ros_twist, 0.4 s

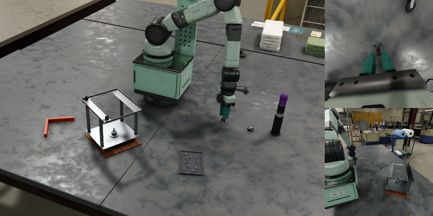R 79 364 48, 0 0 -100, 78 63 0, 23. Camera 1627 649 1026, -79 -31 -53, -39 92 4

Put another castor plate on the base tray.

twist: {linear: {x: 0.000, y: -0.001, z: -0.048}, angular: {x: 0.00, y: 0.00, z: 0.06}}
gripper: {position: 0.022}
